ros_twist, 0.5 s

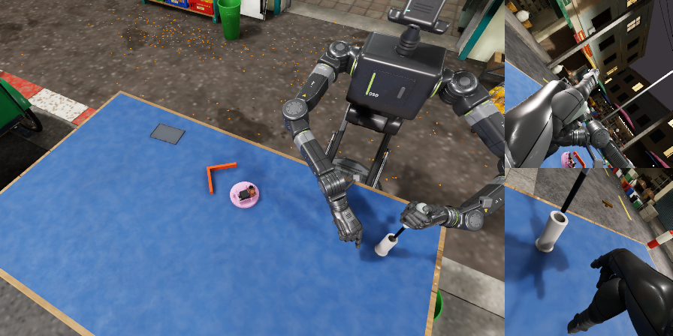R 616 44 101, 3 6 -100, 51 86 6, 68, tips 15 -10 124, 15 103 125, 6 43 74, -10 40 66, -21 39 59. L 556 138 324, -18 -96 23, -98 15 -16, 0, tips 68 -94 79, 21 -41 82, 6 -32 71, -11 -29 67, -28 -41 71. Base. Camera 1129 -59 1065, -52 -27 -81, -44 90 -1

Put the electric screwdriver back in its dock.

right_twist: {linear: {x: 0.000, y: 0.000, z: 0.000}, angular: {x: 0.00, y: 0.00, z: 0.00}}
right_gripper: {position: 0.068}
right_thumb: {thumb_x: 0.000, thumb_y: 0.000, thumb_z: 0.000}
right_index: {index_x: 0.000, index_y: 0.000, index_z: 0.000}
right_middle: {middle_x: 0.000, middle_y: 0.000, middle_z: 0.000}
right_ring: {ring_x: 0.000, ring_y: 0.000, ring_z: 0.000}
right_little: {little_x: 0.000, little_y: 0.000, little_z: 0.000}
left_twist: {linear: {x: -0.011, y: -0.001, z: -0.047}, angular: {x: -0.02, y: -0.03, z: 0.00}}
left_gripper: {position: 0.000}
left_thumb: {thumb_x: 0.000, thumb_y: 0.000, thumb_z: 0.000}
left_index: {index_x: 0.000, index_y: 0.000, index_z: 0.000}
left_middle: {middle_x: 0.000, middle_y: 0.000, middle_z: 0.000}
left_ring: {ring_x: 0.000, ring_y: 0.000, ring_z: 0.000}
left_little: {little_x: 0.000, little_y: 0.000, little_z: 0.000}
cmd_vel: {linear: {x: 0.000, y: 0.000}, angular: {z: 0.000}}
